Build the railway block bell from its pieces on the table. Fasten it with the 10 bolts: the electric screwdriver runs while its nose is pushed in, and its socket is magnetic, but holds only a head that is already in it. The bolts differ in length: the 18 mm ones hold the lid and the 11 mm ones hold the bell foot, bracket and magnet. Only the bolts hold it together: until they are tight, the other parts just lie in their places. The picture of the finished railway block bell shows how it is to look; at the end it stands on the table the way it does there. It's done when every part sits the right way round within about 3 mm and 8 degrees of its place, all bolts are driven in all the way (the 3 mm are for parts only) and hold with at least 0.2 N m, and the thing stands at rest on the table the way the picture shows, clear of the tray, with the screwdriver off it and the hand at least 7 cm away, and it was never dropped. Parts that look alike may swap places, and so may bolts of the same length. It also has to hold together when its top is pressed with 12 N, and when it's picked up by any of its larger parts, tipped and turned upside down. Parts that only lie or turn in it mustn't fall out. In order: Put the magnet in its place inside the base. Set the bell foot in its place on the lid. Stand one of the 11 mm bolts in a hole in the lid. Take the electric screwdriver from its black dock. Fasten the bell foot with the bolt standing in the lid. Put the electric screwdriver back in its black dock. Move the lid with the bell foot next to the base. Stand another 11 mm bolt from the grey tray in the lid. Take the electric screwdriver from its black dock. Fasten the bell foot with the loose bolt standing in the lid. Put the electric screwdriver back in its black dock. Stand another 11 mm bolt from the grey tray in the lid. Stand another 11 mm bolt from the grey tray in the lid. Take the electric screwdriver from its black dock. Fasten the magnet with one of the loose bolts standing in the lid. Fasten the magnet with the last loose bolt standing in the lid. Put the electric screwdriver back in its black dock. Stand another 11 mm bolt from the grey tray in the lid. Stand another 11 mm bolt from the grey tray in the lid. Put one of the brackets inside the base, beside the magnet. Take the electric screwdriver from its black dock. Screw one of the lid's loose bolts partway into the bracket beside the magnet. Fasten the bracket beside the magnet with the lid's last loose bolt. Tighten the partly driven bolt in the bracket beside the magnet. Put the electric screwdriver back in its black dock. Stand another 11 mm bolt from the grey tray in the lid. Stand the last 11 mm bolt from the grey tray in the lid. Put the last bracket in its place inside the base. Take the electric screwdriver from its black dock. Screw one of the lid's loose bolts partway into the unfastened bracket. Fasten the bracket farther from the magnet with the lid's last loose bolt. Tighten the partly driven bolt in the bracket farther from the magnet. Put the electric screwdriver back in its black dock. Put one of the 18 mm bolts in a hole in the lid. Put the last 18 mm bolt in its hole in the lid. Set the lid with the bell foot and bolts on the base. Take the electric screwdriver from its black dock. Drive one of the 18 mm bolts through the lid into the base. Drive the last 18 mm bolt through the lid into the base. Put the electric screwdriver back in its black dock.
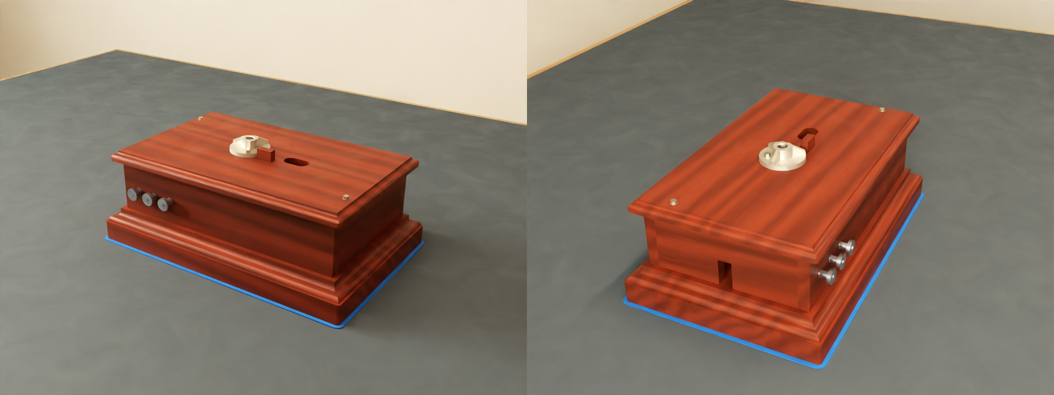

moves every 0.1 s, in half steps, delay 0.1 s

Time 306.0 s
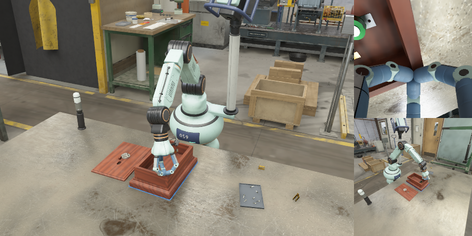C527 R492701518512594469532467411001t500491633i508505632m494504632e505595608

Rt500504497i496497496m504497496
Rm503498497
hold
Ri495497497m504497497
Rt500504498i494496497m505497497
Rt500505497i494496496m505496496
Ri493496495m506496495
hold
R499500498
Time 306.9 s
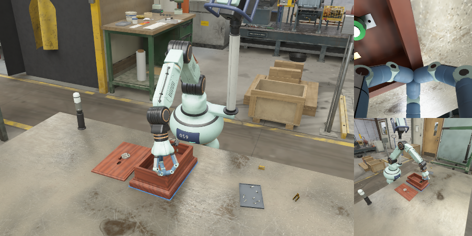C527 R492701518512594469532467411000t500492632i507505632m493504632e505595608

R500494500m507496495
R500482500i493496495
R500470500
R487464506
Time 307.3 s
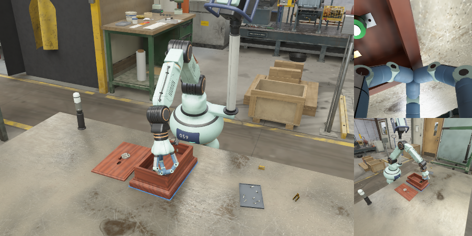C527 R492698518512594469532467411000t500492632i507504632m493504632e505593609

R456462520
R429464533500502500500
R413472541
R409482541500502500500
